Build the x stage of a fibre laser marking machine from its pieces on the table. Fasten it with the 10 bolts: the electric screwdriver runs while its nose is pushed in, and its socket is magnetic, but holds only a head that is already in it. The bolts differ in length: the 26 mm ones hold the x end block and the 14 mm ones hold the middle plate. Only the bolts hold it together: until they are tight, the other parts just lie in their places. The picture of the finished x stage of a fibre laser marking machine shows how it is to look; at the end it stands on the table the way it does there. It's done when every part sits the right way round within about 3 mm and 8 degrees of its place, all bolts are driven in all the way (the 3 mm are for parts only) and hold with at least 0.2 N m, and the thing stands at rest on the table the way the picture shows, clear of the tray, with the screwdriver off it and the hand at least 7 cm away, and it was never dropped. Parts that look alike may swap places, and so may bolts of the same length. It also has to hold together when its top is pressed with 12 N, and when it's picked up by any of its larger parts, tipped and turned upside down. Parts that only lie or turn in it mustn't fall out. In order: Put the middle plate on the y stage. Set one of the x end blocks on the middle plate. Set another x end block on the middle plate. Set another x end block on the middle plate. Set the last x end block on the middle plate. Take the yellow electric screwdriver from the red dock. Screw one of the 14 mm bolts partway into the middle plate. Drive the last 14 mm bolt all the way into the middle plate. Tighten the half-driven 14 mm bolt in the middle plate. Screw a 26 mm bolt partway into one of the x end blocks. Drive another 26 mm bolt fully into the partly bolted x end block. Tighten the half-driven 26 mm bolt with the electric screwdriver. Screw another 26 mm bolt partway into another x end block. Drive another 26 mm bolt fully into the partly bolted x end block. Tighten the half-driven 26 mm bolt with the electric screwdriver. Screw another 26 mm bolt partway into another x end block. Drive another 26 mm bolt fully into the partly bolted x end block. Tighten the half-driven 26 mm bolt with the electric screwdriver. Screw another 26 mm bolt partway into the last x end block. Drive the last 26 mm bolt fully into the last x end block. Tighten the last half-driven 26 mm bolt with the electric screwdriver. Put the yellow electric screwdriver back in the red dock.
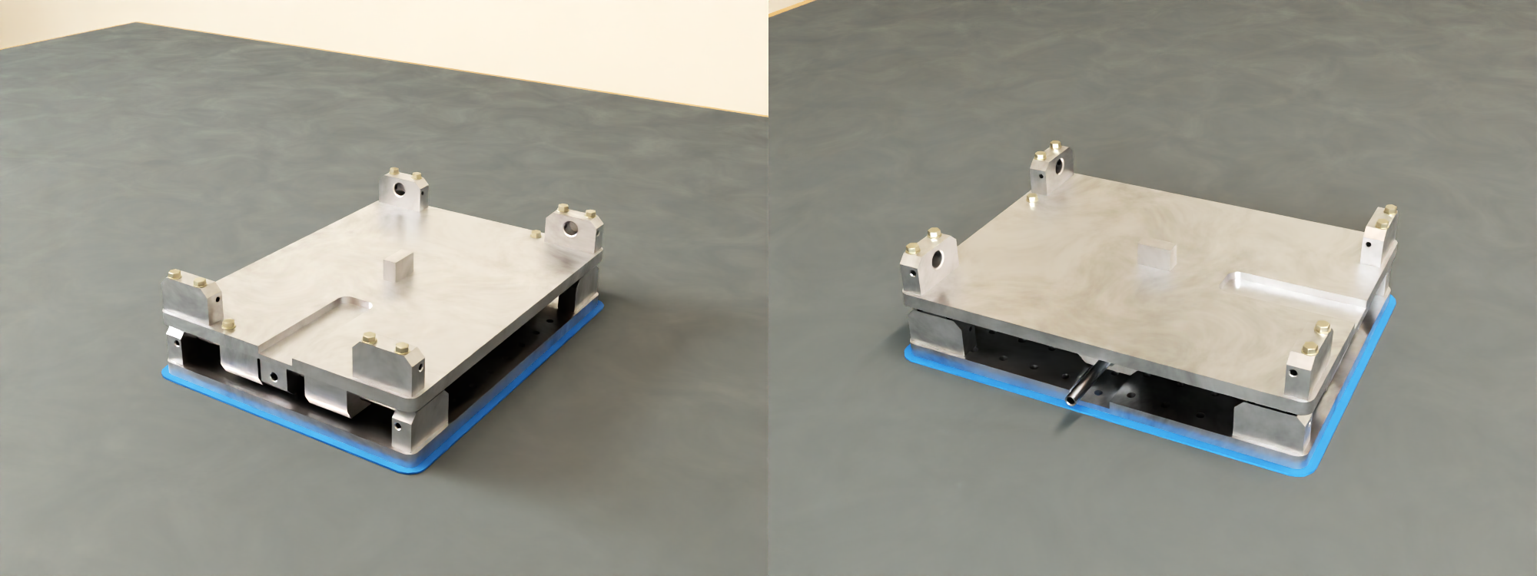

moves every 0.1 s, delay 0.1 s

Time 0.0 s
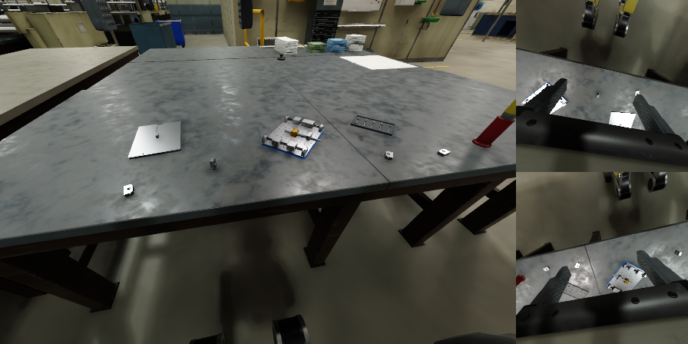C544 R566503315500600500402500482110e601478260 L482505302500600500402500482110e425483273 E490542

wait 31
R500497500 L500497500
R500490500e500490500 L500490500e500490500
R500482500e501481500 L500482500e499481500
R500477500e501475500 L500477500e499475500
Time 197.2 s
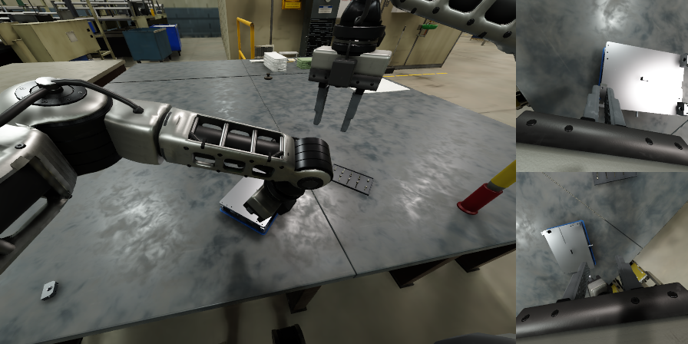C544 R538547334501600500585499447044e597511298 L500592315459587527556500583010e454528295 E490542

L506510500
hold
hold
hold
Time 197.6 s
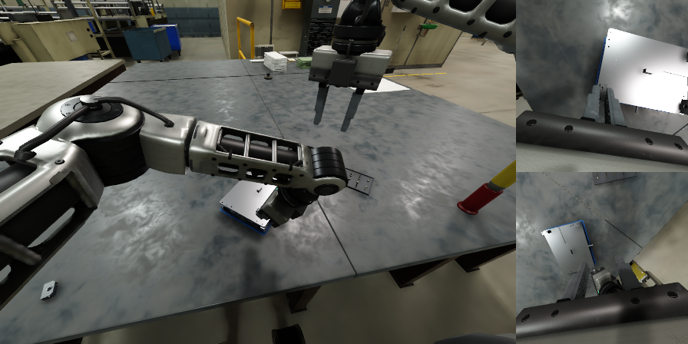C544 R538546334500600500585499447044e597511298 L502596315458587526553500585010e456530295 E490542

hold
L500500500500499500500
hold
hold
hold
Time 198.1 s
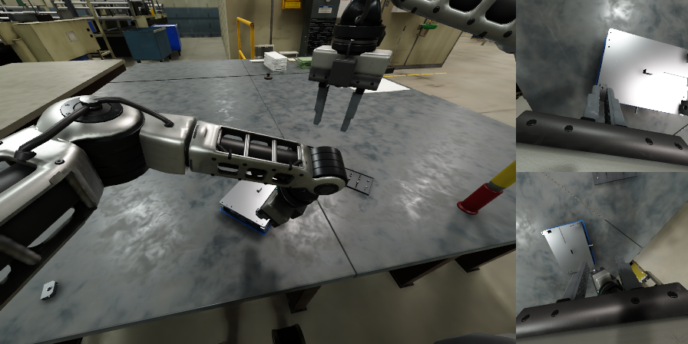C544 R538546334500600500585499447044e597511298 L502596315458587526553500585010e456530295 E490542

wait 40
L500502500
L499507501
L498511502
L497512501
L498511501501500500500
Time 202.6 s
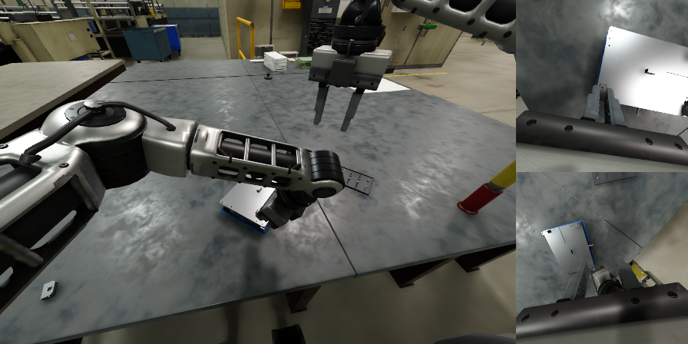C544 R538546334500600500585499447044e597511298 L502599315458587526553500585010e455533295 E490542

L499509501
L499508500
L499507500
L499505500
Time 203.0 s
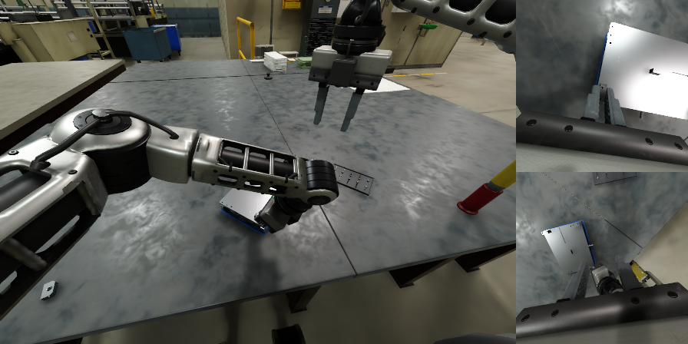C544 R538546334500600500585499447044e597511298 L501603315458587527553500585010e455535295 E490542

L500504500
hold
hold
L500501501500500500515
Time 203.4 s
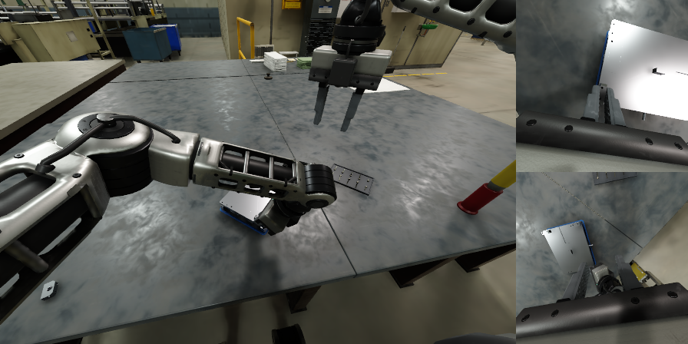C544 R538546334500600500585500447044e597511298 L501604316458587527553500585010e456535295 E490542

L500501501500500500512
L500501500
hold
hold
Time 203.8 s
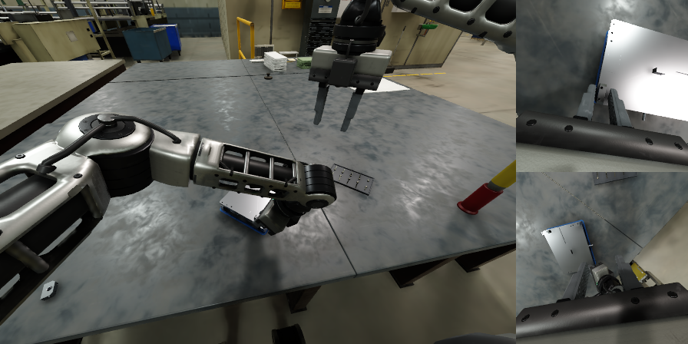C544 R538546334500600500585499447044e597511298 L501605316458587527553500585022e456535295 E490542

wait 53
L501495500
L503486498
L502478497
L498475495499500500500e496483500
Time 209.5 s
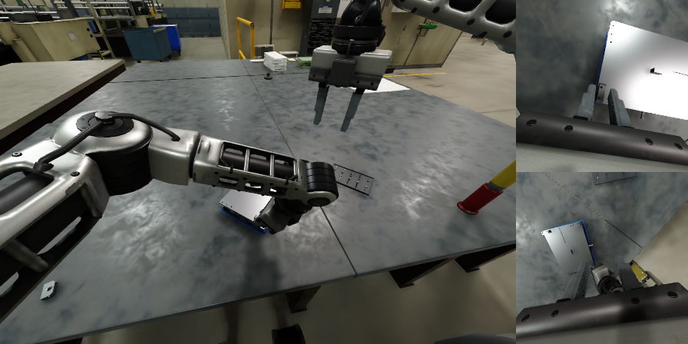C544 R538546334500600500585499447044e597511298 L502601315458587527553500585022e456533295 E490542

L492474494498499501505
L485472493498499501500
L479470492498498500500e479470499
L472470490497497500500e475461495
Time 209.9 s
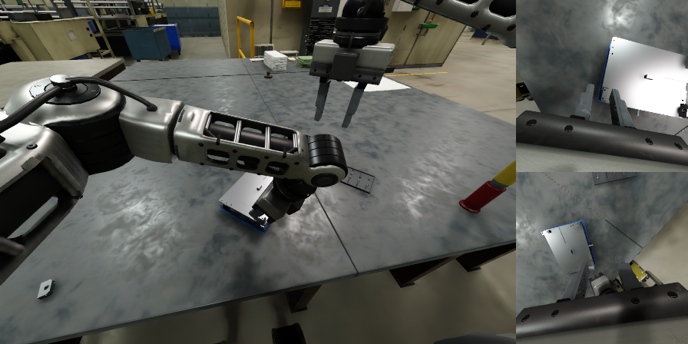C544 R538545334500600500585500447044e596510298 L497587312457587524552502585027e449521294 E490542

L468470489496497499500e469461492
L465470489496498498500e465462487
L464468489497499497505
L464469488497499497500e457477483
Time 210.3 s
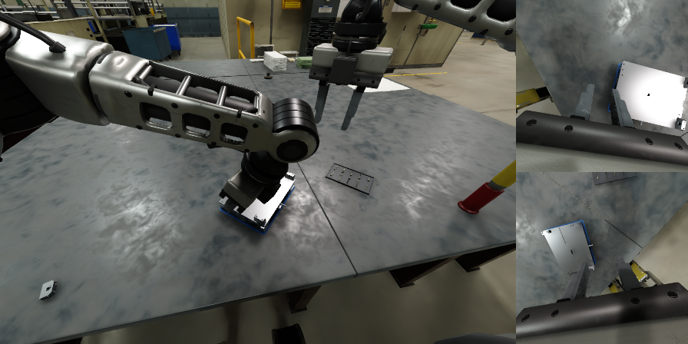C544 R538546334500600500585499447044e596511298 L483574308459589519549504587028e434506290 E490542

L464469488497499496500
L464468489498500496500
L464468489499501496500
L464469489500502496500e458485468
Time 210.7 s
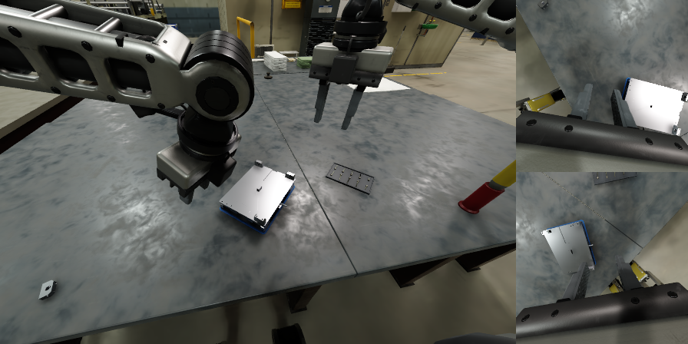C544 R538545334500600500585500447044e596511298 L467560303464592516549504587032e414499280 E490542

L464469489500502496503e461481462
L464468488500502497500
L471475491500502498500
L486488496500501499495
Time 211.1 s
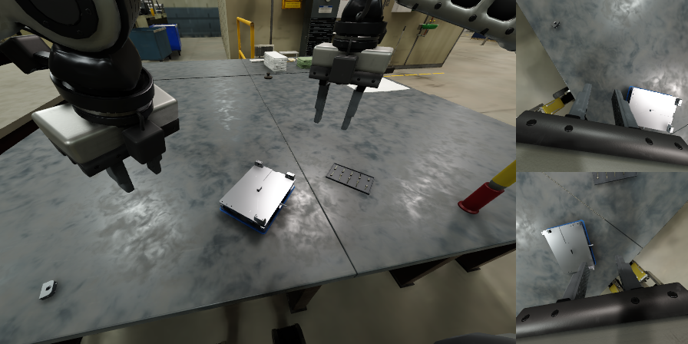C544 R538546334500600500585500447044e596511298 L451547298471594518552500585035e398495265 E490542

L497497499500500500500
hold
hold
hold
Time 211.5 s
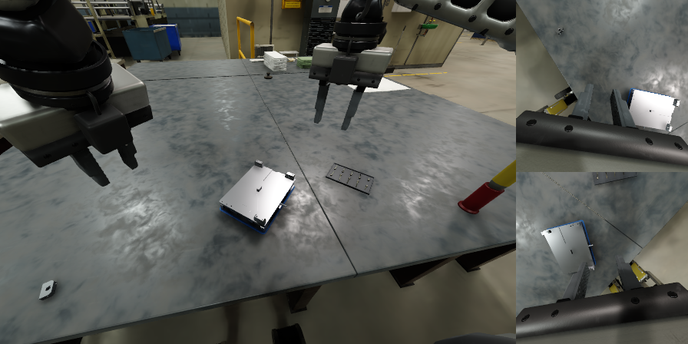C544 R538546334500600500585499447044e596511298 L449545297471594518553500585030e397495264 E490542

hold
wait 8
L500500501 B500500497
R503500499 L502500502500501500500 B500500492
R507500498500502500500 L505500503500502500500 B500500485
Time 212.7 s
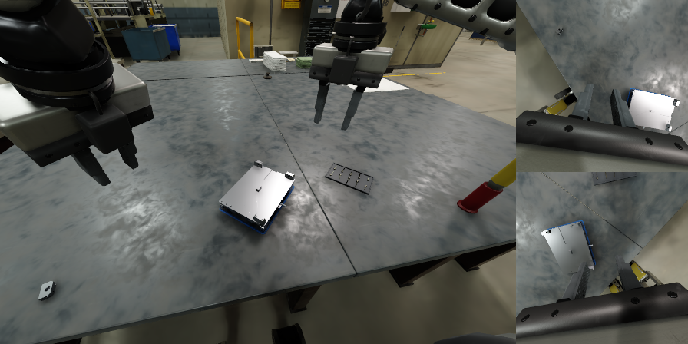C544 R538546334501600500585499447044e597511298 L450545297471594518553500585030e397495264 E490542

R510500497500503500500 L507500504500502500500 B500500478
R511500496500503500500 L508500505500503500500 B500500472
R512500496500503500500 L508500505500503500500 B500500465
R512500496500502500500 L508500505500503500500 B500500459
